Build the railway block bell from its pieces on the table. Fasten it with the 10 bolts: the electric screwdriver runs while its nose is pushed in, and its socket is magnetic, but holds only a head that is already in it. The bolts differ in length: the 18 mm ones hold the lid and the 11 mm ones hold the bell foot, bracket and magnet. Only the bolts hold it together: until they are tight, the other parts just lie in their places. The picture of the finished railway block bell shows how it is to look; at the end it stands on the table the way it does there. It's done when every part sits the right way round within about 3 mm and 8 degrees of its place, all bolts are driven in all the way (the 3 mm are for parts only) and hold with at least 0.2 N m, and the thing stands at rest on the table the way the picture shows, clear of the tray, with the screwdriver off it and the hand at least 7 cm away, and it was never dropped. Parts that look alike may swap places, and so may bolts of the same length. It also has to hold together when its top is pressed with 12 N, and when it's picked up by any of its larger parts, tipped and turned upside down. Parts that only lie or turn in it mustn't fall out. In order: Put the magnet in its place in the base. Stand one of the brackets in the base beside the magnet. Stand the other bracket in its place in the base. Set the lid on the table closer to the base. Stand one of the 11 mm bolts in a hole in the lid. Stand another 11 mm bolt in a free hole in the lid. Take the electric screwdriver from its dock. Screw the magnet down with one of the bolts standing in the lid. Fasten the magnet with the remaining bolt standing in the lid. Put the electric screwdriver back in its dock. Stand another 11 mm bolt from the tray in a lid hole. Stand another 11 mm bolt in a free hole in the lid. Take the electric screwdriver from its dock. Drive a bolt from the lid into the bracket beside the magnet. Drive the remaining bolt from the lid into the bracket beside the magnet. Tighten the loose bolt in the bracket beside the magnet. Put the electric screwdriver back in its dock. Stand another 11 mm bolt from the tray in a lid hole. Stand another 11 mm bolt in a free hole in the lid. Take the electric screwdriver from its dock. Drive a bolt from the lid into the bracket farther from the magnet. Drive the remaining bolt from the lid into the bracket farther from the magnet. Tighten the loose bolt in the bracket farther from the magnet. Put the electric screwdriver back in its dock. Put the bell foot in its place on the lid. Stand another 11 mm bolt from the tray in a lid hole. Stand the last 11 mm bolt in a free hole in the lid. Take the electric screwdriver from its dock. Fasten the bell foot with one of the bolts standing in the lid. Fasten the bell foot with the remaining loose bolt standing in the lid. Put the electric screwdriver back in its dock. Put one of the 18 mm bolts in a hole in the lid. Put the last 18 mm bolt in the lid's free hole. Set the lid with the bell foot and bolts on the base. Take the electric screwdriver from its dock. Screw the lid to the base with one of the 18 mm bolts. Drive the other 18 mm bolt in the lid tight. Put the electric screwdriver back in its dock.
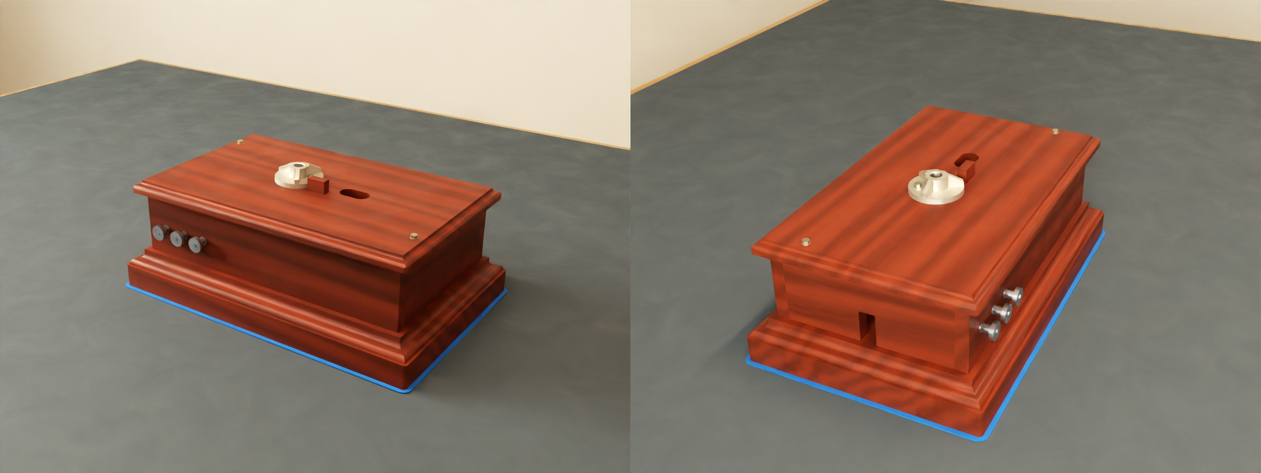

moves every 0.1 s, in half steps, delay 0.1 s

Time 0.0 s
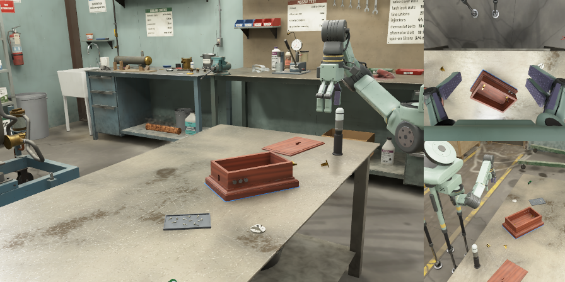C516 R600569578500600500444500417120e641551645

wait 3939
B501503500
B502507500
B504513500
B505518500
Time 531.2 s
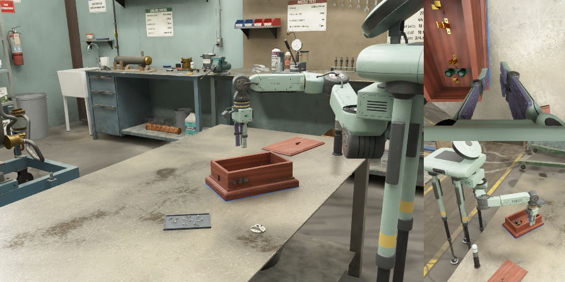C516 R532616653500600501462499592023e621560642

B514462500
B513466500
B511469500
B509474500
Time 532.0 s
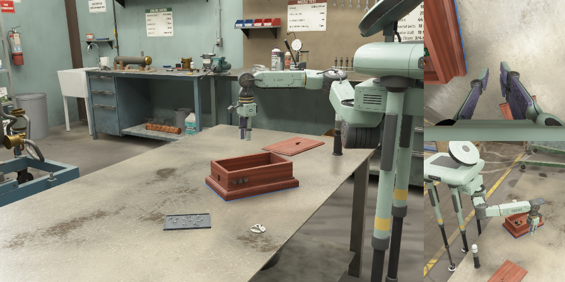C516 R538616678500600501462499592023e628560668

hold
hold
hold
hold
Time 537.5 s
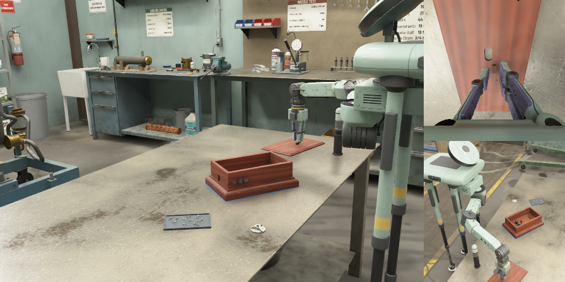C516 R608640747499600500567500426021e653572669

hold
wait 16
R500504500
R500510500
R500516500
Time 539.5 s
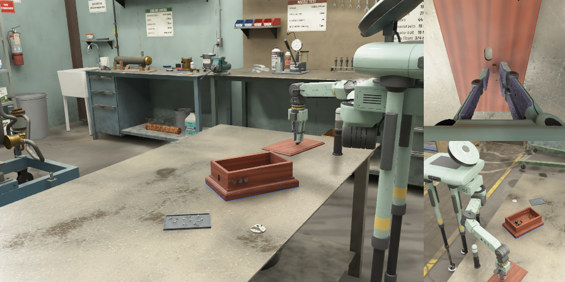C516 R608640747499600500568500426021e653572669

R500520500
R500518500
R500510500
hold
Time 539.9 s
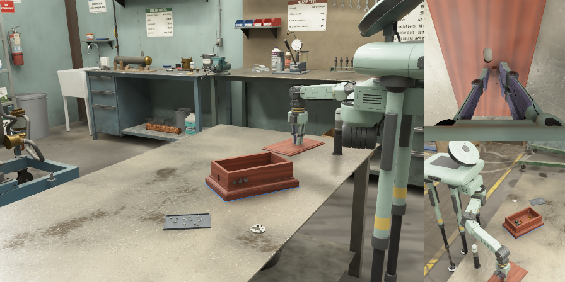C516 R608644747499600500568500426021e653574669

R500500500500500500479
hold
hold
hold
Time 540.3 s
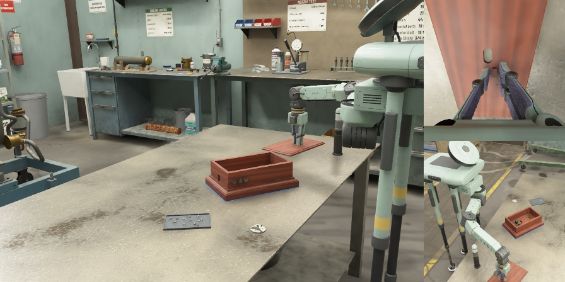C516 R608644747500600500568500426015e653574669

hold
hold
hold
hold
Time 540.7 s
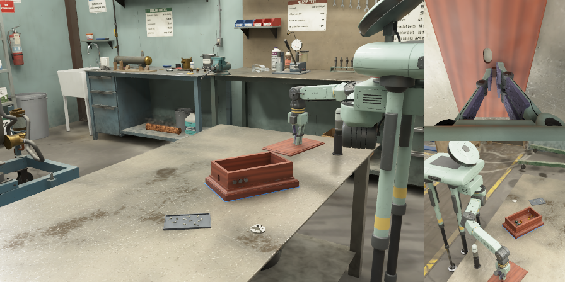C516 R608644747500600500568500426008e653574669

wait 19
R500498500
R500494500
R499488497
R495480492500502500500
R489476479500506500500
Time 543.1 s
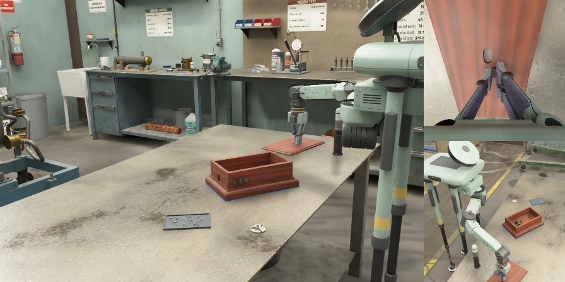C516 R607643746500600500567500426008e653573669

R480478462499510502500
R472484444499514502500e529480486
R466490433499518502500
R460496425499520502500
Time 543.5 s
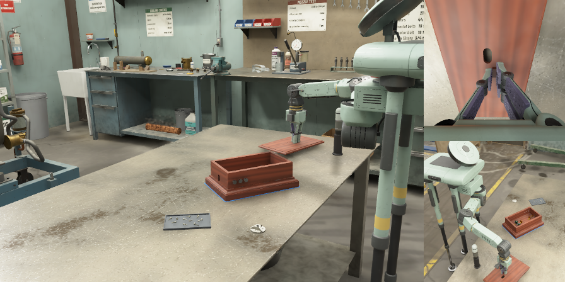C516 R602640737500600500561500420008e657569667

R457498421497520501500
R457498421497518501500
R460498425497518501500e516498491
R457498421499520502500
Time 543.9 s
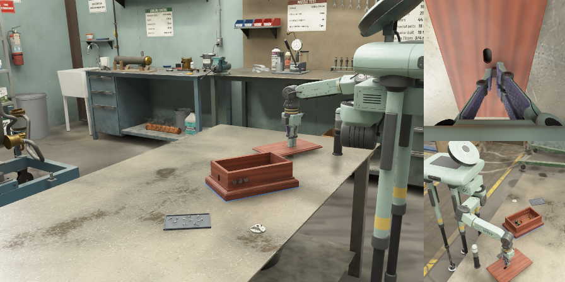C516 R593640718500600500546500411008e663563663

R457498421500522500500e511508498
R456498421498520499500e507514503
R457498421497520501500
R459498424499520502500
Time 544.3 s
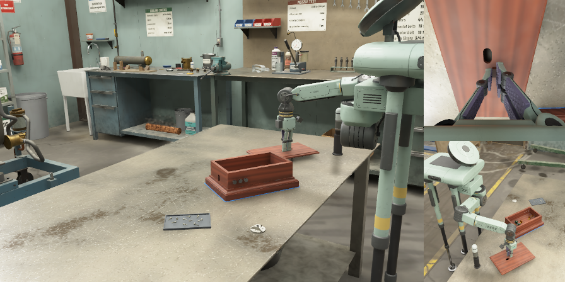C516 R584640703500600500534500406008e664564662

R463500428499518502500
R469506441499514502500
R476510456499510502500
R487512473497506501500
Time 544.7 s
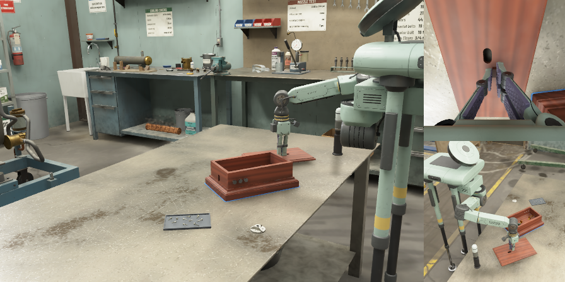C516 R577641689500600501521501402008e662561662

R494514487
R499512497500500500500
R500506500
R500502500502500501500
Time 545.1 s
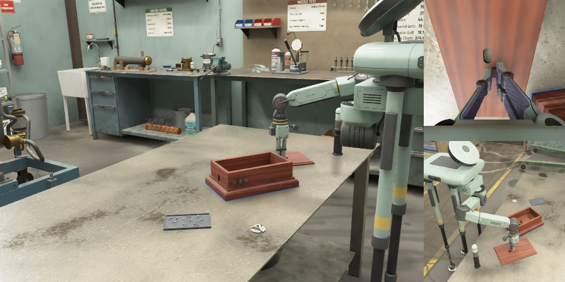C516 R576644686500600500519500402008e661561663

hold
hold
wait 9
R500500500
hold
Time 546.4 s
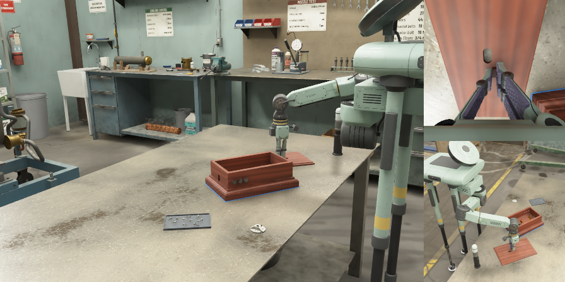C516 R576644686499600500519500402008e661561663

R500500500
R500502500500500500514
R500500500500500500512
hold
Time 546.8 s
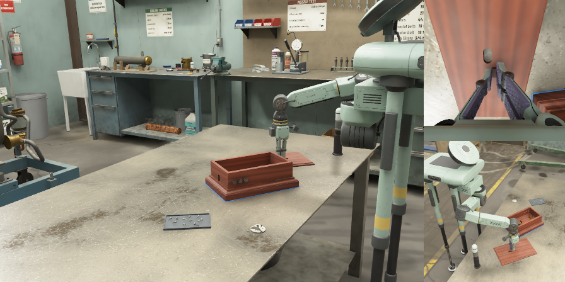C516 R576644686499600500520501402012e661562663

R500500500
hold
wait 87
R500494500e502504501
R500486500
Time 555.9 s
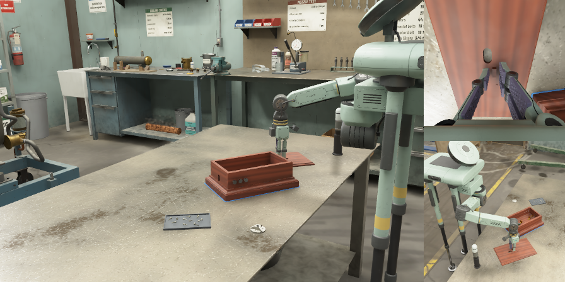C516 R576644686499600500520500402020e661562663

R500472500
R501454498
R500450500
R500460500e503498497
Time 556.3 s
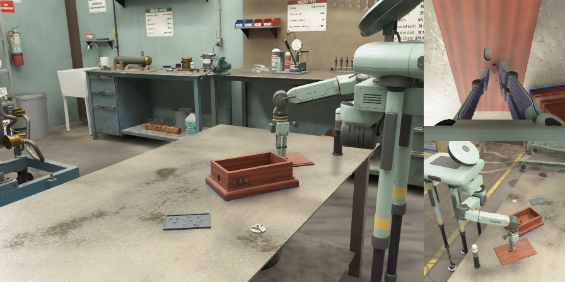C516 R576638686499600500520501402020e662559662

R500476500
hold
hold
hold
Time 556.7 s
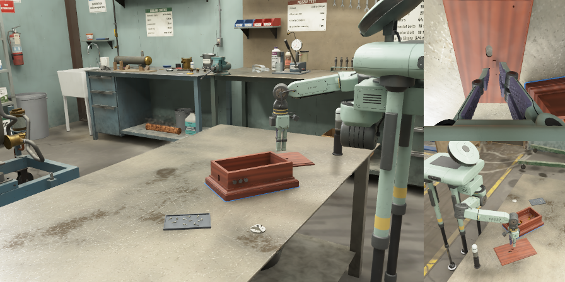C516 R576632686499600500519501402020e662559661

hold
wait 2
B496504500
B488513500
B479522500
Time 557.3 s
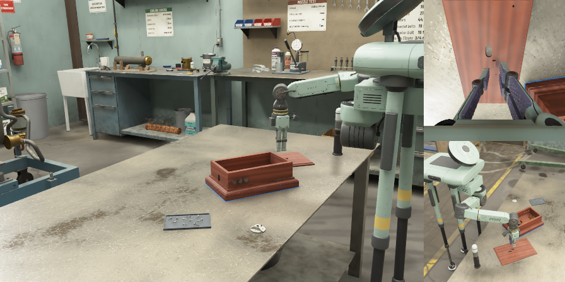C516 R576633686499600500519500402020e662559660

B473529500
B471532500
B472530500
B478523500
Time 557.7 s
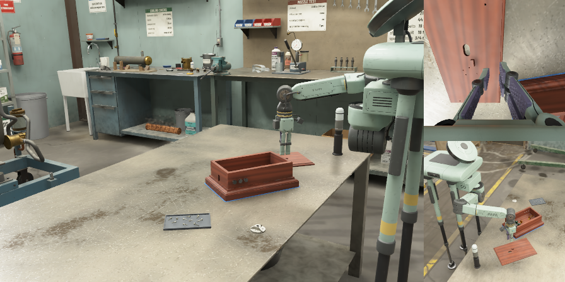C516 R578633670499600500520500402020e665559645

B487514500
hold
hold
hold
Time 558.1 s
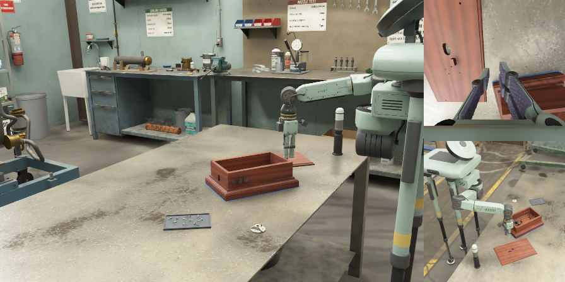C516 R580632660499600501519501402020e666559635

hold
hold
hold
hold
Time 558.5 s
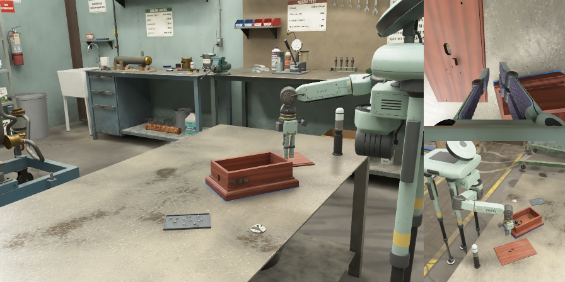C516 R580633661499600500520500402020e666559636

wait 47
R497494497500498500500
R493486491500494500500
R484470481500490500500e493506506
R474454473500484500503e489514511
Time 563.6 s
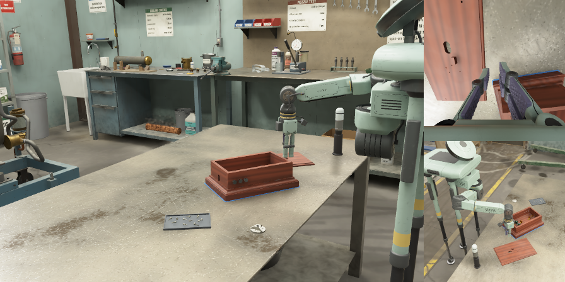C516 R579631660499600500521500402020e666558636

R461444461500478500500
R451440449500474500500
R440446438500472500494e450488513
R438458433500474500500e443514525
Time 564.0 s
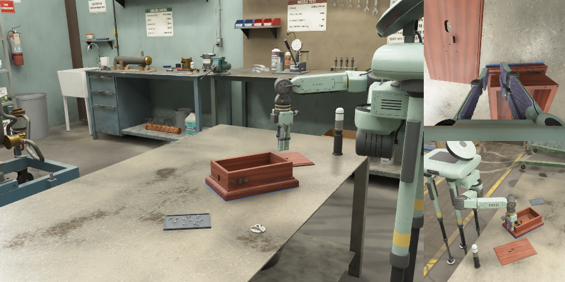C516 R571620652499600500536501407023e661557637

R434466432500474500500
R432472431500476500500
R429474428498476499500e422488508
R430480426498476499500
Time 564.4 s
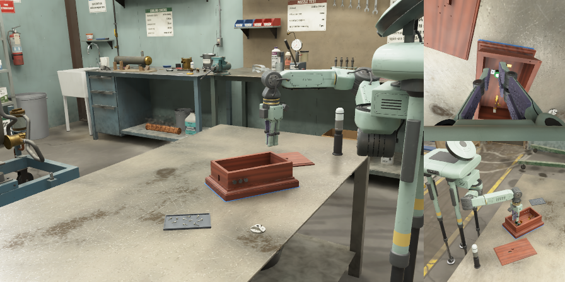C516 R555611635499600501555501417017e643556642

R429488428500476500500
R431492428500476500503
R430494426500476500503
R427496422499476502497e409498493
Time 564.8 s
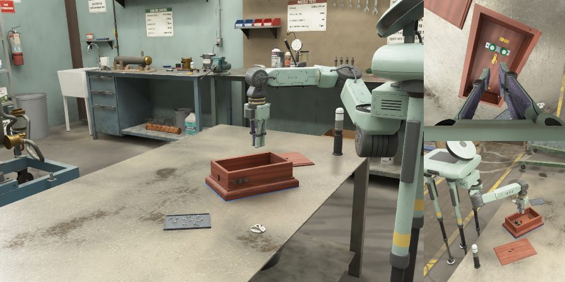C516 R542608621500600500568500427017e630554641

R426496424499478502500
R428500425499478502500
R429504428500478500500
R429506430500478500500
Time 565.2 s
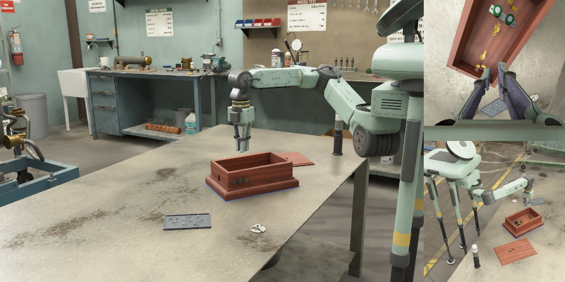C516 R526608604500600500580500440014e609553638

R430510430499478502500e415514469
R430514426499476502503
R430518426499476502500
R427518422501476503500
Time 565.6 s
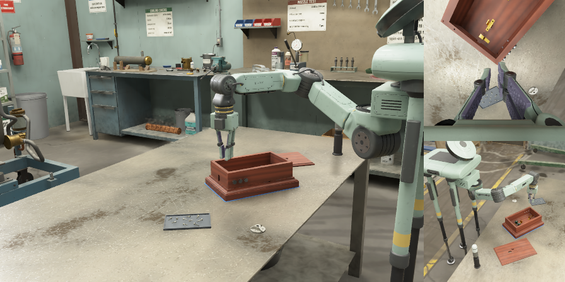C516 R509610587501600500590499456016e585556628

R429524428501476503494
R432528431499476502500
R432534431499476502500
R435538430499476502500
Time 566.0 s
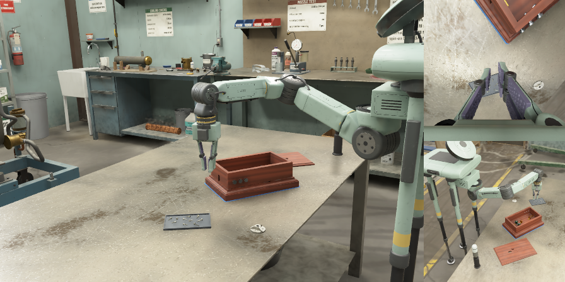C516 R495615573500600500596500471011e572559619

R436542432499476502500
R437548435500476500500
R443556442502474501500
R451564449499474502500
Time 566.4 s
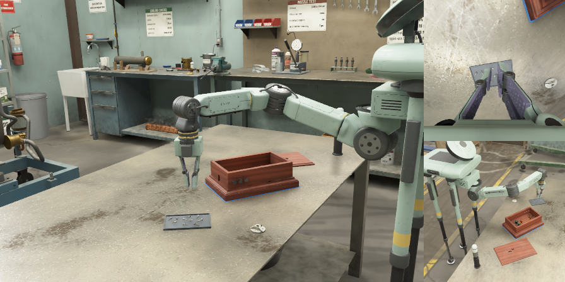C516 R481624558501600500599499489012e558566605

R459570461499478504500
R468570471499482502500
R481556482499488502500
R490544492499492502500
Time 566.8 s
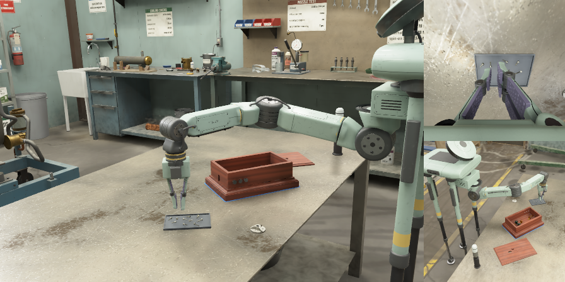C516 R473638548501600500600499506012e550575595

R496528499
R498514499
hold
R501502503
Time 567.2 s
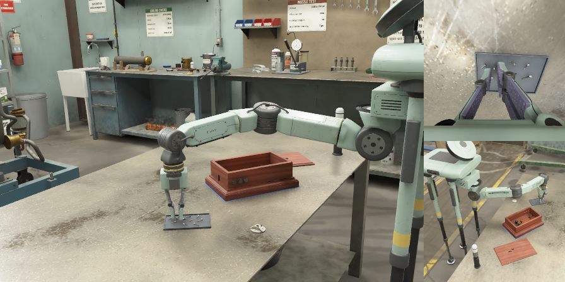C516 R471644547500600500600500509012e549579594

hold
hold
hold
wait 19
R499502497503496499500
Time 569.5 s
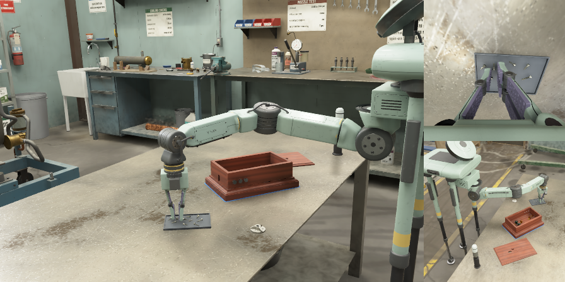C516 R471645547500600500600500509012e549579594

R499504497
R501508498
R500510500500498500500
R500508500
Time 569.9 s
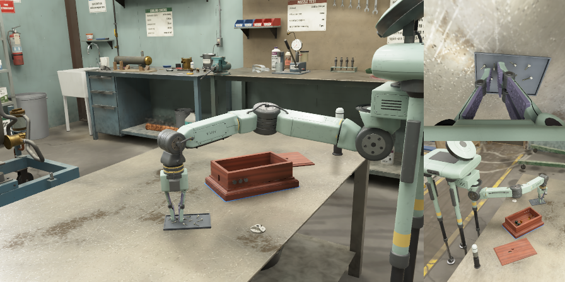C516 R471646547501600501599499511012e548579593

R500504500
hold
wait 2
R500502500500500500494
R500502500500500500494
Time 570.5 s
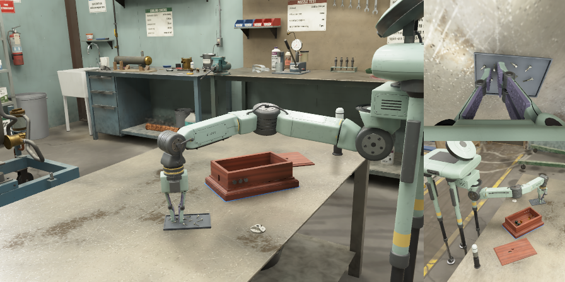C516 R471647547500600501599499512012e548580593

R500502500500500500494
hold
hold
hold
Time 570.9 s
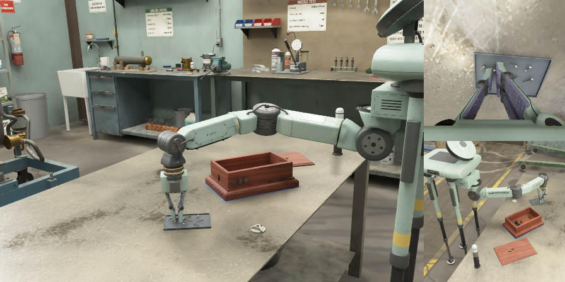C516 R471647547500600501599499512006e548580593

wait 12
R500500500
R500498500
R500496500
R502492505
R506488513
R513482527500496500500
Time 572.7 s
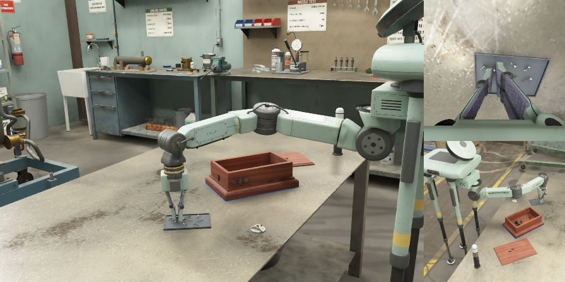C516 R472646548500600501599499512006e548579593

R522476543500494500500
R532470562500492500500
R540466575500492500500e542484570
R544466581500490500500
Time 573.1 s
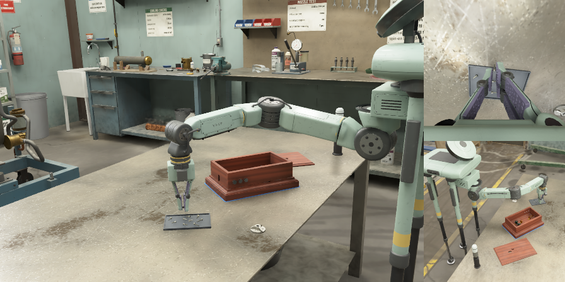C516 R477640558500600501599500516006e553576602

R544466581499490497500
R545466584499490497500
R545466584501490498500
R544468586501490498500
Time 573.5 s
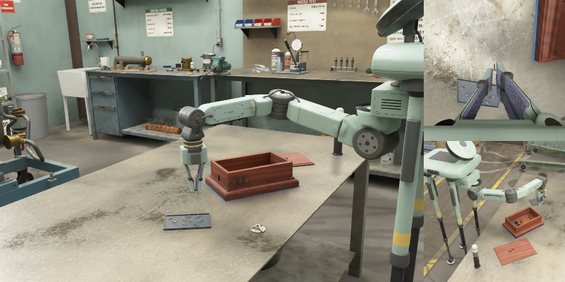C516 R487633576500600501597500524006e565572617

R544468586500490500500
R544468586500490500500
R544468581501490498500
R544468581501490498500
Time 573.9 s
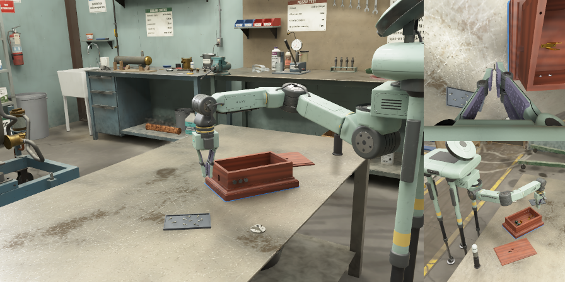C516 R498625597500600501595500532006e581567631

R543472579501490498500
R535480565501492498500
R525490551500494500500
R514502529
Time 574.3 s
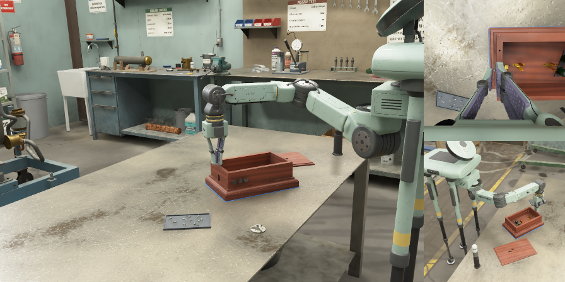C516 R505620610500600501593500537006e590565635

R507510516
R502510505501500498500
R499508502
R500504500
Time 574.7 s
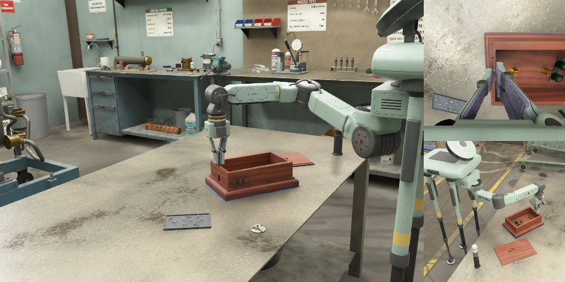C516 R506622613500600501592500538006e593566637

hold
hold
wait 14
R500502500500498500500
R500504500500496500500
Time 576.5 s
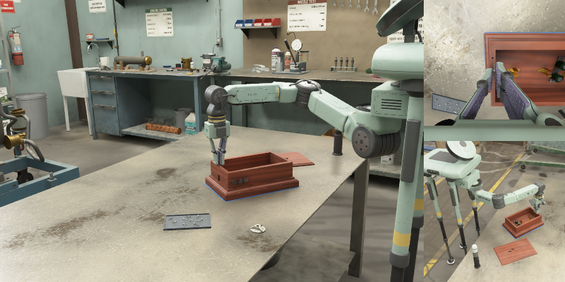C516 R506622613500600501592499538006e593566637

R500504500502496501500
R500504500502498501508
hold
hold
